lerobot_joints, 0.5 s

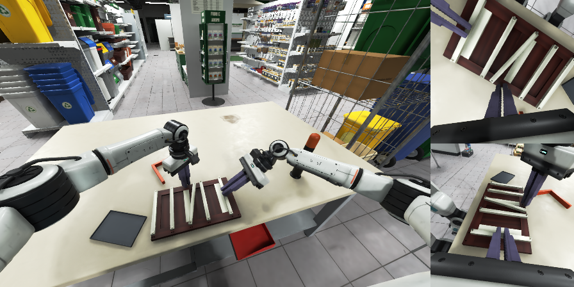R joints 44 54 -57 91 -70 63 -72, 466 -154 38, 2 75 -67, 100 -3 0, 8. L joints 81 -1 -92 51 -97 83 -90, 550 -8 33, 0 1 -100, -61 80 1, 6. Torso joints 317. Base. Head -16 38. Camera 153 -23 539, 76 -22 -61, -27 -96 0
{"right_j1.pos": 44.3, "right_j2.pos": 53.9, "right_j3.pos": -57.0, "right_j4.pos": 90.6, "right_j5.pos": -69.6, "right_j6.pos": 62.5, "right_j7.pos": -72.0, "right_grip.pos": 7, "left_j1.pos": 80.6, "left_j2.pos": -1.0, "left_j3.pos": -91.6, "left_j4.pos": 51.5, "left_j5.pos": -96.7, "left_j6.pos": 83.4, "left_j7.pos": -89.6, "left_grip.pos": 5, "t1.pos": 317.2, "forward.pos": 0.0, "left.pos": 0.0, "turn_left.pos": 0.0, "pan.pos": -15.9, "tilt.pos": 37.9}

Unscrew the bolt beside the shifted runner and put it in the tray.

{"right_j1.pos": 44.3, "right_j2.pos": 53.8, "right_j3.pos": -57.2, "right_j4.pos": 90.4, "right_j5.pos": -69.9, "right_j6.pos": 62.6, "right_j7.pos": -71.9, "right_grip.pos": 7, "left_j1.pos": 80.0, "left_j2.pos": -0.7, "left_j3.pos": -90.3, "left_j4.pos": 51.7, "left_j5.pos": -97.8, "left_j6.pos": 83.6, "left_j7.pos": -32.2, "left_grip.pos": 0, "t1.pos": 317.0, "forward.pos": 0.0, "left.pos": -0.1, "turn_left.pos": 0.0, "pan.pos": -15.9, "tilt.pos": 37.9}
